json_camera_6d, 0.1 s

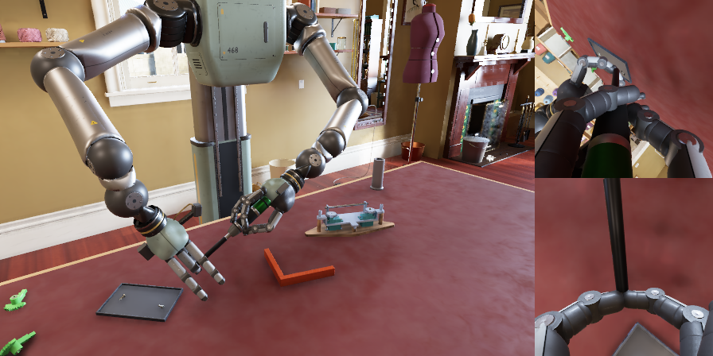R -162 201 779, 44 71 55, 54 28 -79, 0, tips 0 -8 128, 23 96 135, 0 5 130, -23 92 137. L -51 114 816, -70 65 -31, 70 70 -12, 22, tips 0 10 145, 23 5 140, 0 -30 149, -23 1 142. Base. Camera 1256, -2 -94 -35
{"right": {"position": [-0.162, 0.201, 0.779], "rotation": [0.715, -0.649, 0.260, 0.544, 0.282, -0.791], "gripper": 0.000, "thumb": [0.000, -0.008, 0.128], "index": [0.023, 0.096, 0.135], "middle": [0.000, 0.005, 0.130], "ring": [-0.023, 0.092, 0.137]}, "left": {"position": [-0.051, 0.114, 0.816], "rotation": [-0.143, 0.299, 0.943, 0.704, 0.701, -0.115], "gripper": 0.022, "thumb": [0.000, 0.010, 0.145], "index": [0.023, 0.005, 0.140], "middle": [0.000, -0.030, 0.149], "ring": [-0.023, 0.001, 0.142]}, "base": [0.000, 0.000, 0.000]}

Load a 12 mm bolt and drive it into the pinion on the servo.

{"right": {"position": [-0.161, 0.201, 0.779], "rotation": [0.715, -0.649, 0.260, 0.544, 0.282, -0.790], "gripper": 0.000, "thumb": [0.000, -0.005, 0.126], "index": [0.023, 0.096, 0.135], "middle": [0.000, 0.001, 0.128], "ring": [-0.023, 0.092, 0.137]}, "left": {"position": [-0.051, 0.112, 0.816], "rotation": [-0.144, 0.299, 0.943, 0.705, 0.700, -0.115], "gripper": 0.007, "thumb": [0.000, -0.013, 0.133], "index": [0.023, 0.004, 0.140], "middle": [0.000, 0.009, 0.134], "ring": [-0.023, 0.001, 0.142]}, "base": [0.000, 0.000, 0.000]}
